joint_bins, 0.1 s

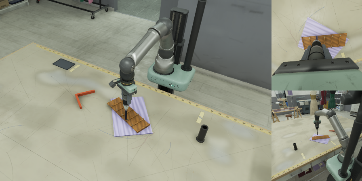R joints -13 36 -20 74 13 73 15, 640 10 189, 0 1 -100, -38 -92 -1, 36. Torso joints 405. Base. Camera 1444 443 1030, -69 -33 -65, -47 88 5

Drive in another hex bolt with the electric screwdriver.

128 128 128 128 128 128 128 0 128 128 128 128
